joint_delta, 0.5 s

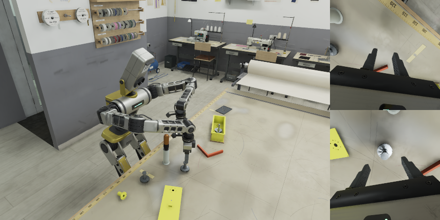R joints 103 10 -112 69 -70 77 25, 520 -34 117, 0 0 -100, -50 87 0, 81. L joints 106 43 -105 122 -82 81 -84, 359 141 130, 0 0 -100, -33 94 0, 40. Torso joints 330. Base. Camera 1002 -935 982, -51 71 -48, 81 59 1

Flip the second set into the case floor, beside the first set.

R496499499501498497500497 B500500500
